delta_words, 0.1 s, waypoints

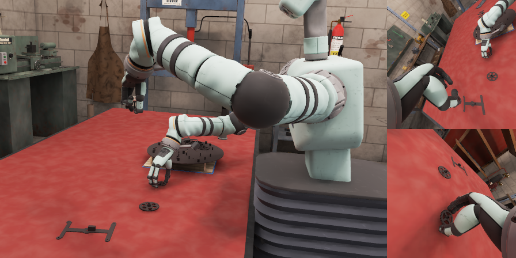R -86 488 1169, -1 100 0, -64 0 -77, 39, tips 13 14 104, 20 66 106, 5 65 105. L -133 190 860, 0 100 0, 57 0 -82, 7, tips 14 -25 90, 15 -53 91, 5 -37 62. Base. Camera 501, 1 25 97, 100 -5 0

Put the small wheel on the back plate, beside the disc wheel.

R right 0 tipaway 0 close 6t500503500i500496500m500496500 L down 1 open 1t500500500i500500500m500500500 B500501500
